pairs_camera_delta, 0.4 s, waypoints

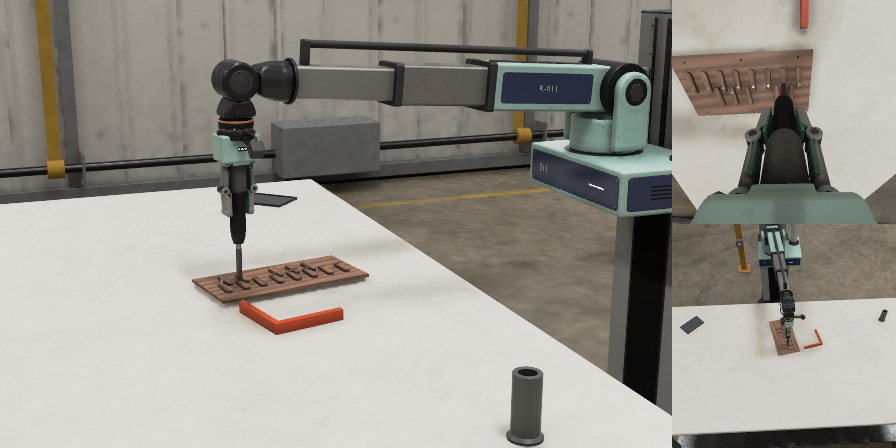R -178 -32 1838, 0 97 26, -87 12 -48, 29. Base. Camera 601, -1 -97 -26

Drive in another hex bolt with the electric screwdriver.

position x=+0 y=+8 z=+2 rotation rx=+0.2 ry=+0.0 rz=+0.0 grip=-29 | base forward=+0 left=+0 turn_left=+0.0
